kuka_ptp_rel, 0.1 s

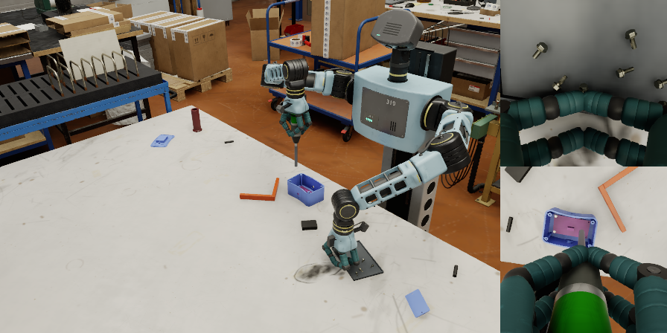R joints 102 40 -73 106 -74 110 -30, 417 -133 262, 0 0 -100, 17 -99 0, 0, tips 21 -3 125, 19 8 128, -19 9 128, -19 -13 130. L joints 99 32 -125 73 -73 63 114, 566 223 -5, 2 0 -100, 19 98 0, 0, tips 19 5 108, 19 -5 108, -19 -5 109, -19 6 109. Torso joints 588. Base. Camera 1330 863 929, -50 -70 -51, -79 61 -6

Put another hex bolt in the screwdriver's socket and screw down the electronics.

R: PTP_REL {A1 0.01, A2 0.03, A3 0.01, A4 0.05, A5 0.02, A6 0.00, A7 0.02}
L: PTP_REL {A1 0.72, A2 0.29, A3 0.15, A4 0.48, A5 0.12, A6 0.61, A7 0.10}
L: SET_index({index_x 0.0, index_y 1.0, index_z -1.0})
